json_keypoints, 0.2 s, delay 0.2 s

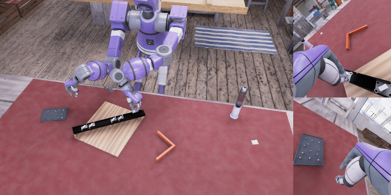R 577 -361 95, 0 0 -100, -25 -97 0, 9, tips 15 30 124, 15 63 125, 6 44 74, -10 40 66. L 616 25 92, 0 0 -100, -25 -97 0, 0, tips 16 -38 124, 16 -57 125, 7 -44 64, -10 -42 57. Base. Camera 1505 278 1082, -70 -15 -70, -20 98 -1
{"right": {"points": [576.5, -360.6, 214.6, 580.6, -346.9, 94.6, 573.5, -375.1, 94.7], "thumb": [15.0, 29.6, 124.3], "index": [15.3, 63.5, 125.4], "middle": [6.2, 44.0, 74.2], "ring": [-9.9, 40.2, 66.0]}, "left": {"points": [616.7, 24.9, 212.5, 613.9, 15.3, 92.5, 618.8, 34.7, 92.5], "thumb": [15.6, -38.2, 124.3], "index": [16.1, -56.7, 125.1], "middle": [6.8, -44.2, 64.5], "ring": [-10.1, -42.3, 57.2]}, "base": [0.0, 0.0, 0.000]}

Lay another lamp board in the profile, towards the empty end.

{"right": {"points": [576.5, -360.5, 214.4, 580.5, -346.8, 94.4, 573.4, -374.7, 94.5], "thumb": [15.4, 29.6, 124.1], "index": [14.9, 63.0, 125.6], "middle": [6.1, 43.2, 73.9], "ring": [-10.0, 40.3, 65.5]}, "left": {"points": [610.5, 19.2, 208.5, 615.4, 14.0, 88.2, 620.4, 33.6, 89.3], "thumb": [16.5, -45.1, 122.3], "index": [17.1, -50.3, 123.0], "middle": [6.8, -44.2, 64.8], "ring": [-10.1, -42.2, 57.2]}, "base": [0.0, 0.1, 0.000]}
